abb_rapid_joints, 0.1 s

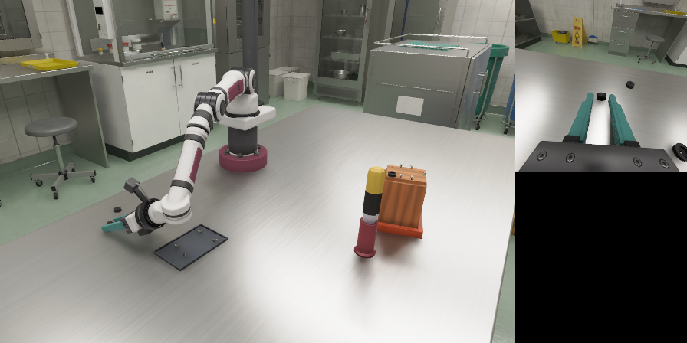R joints 67 85 45 -91 100 -78, -8 -522 15, -88 -13 -45, -14 99 0, 28. Camera 745 -935 530, -53 73 -43, 81 59 0
MoveAbsJ [67.2,85.5,45.2,-91.2,100.0,-78.4], vmax, fine, tool0;
g_MoveTo 28.1;

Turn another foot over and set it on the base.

MoveAbsJ [67.2,85.1,45.6,-91.2,100.0,-78.4], vmax, fine, tool0;
